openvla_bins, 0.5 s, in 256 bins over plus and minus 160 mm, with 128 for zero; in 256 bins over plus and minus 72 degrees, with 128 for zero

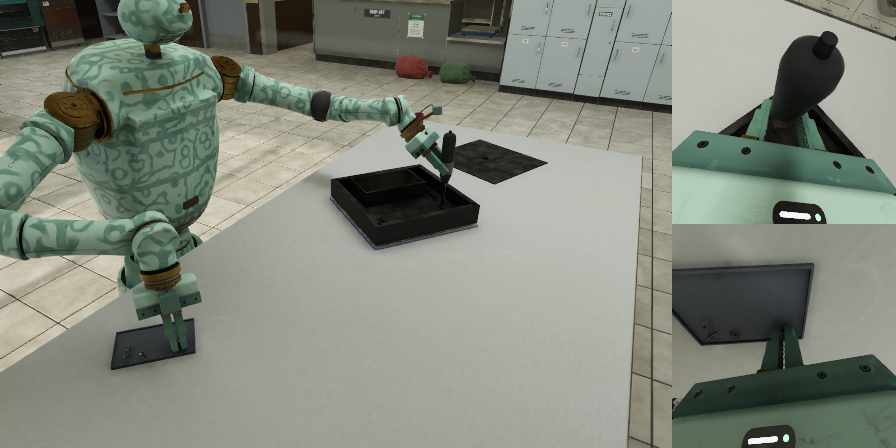R -296 223 874, 13 96 26, 88 -23 40, 4. L 302 -154 1275, 67 74 3, -46 44 -77, 35. Base. Camera 1407, 0 -87 -50

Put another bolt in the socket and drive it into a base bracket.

128 129 129 152 122 139 17 128 128 128 128 128 128 60 128 128 128
